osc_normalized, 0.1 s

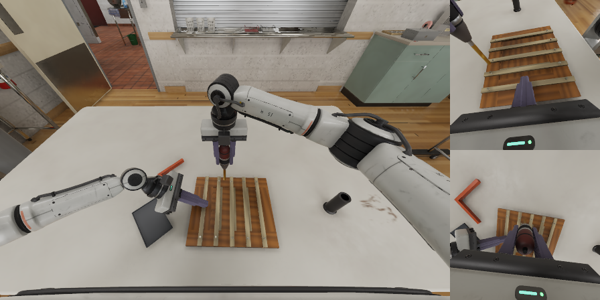R 482 1 167, 0 0 -100, 1 -100 0, 37. L 378 80 33, 0 -72 -70, -100 1 -1, 0. Base. Head 0 48. Camera 148 0 592, 67 0 -74, 0 -100 0

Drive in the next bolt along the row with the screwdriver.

[0.000, 0.037, -0.014, 0.000, 0.000, 0.000, 1.00, 0.000, 0.000, 0.000, 0.000, 0.000, 0.000, 1.00, 0.000, 0.000, 0.000, 0.000, 0.000]
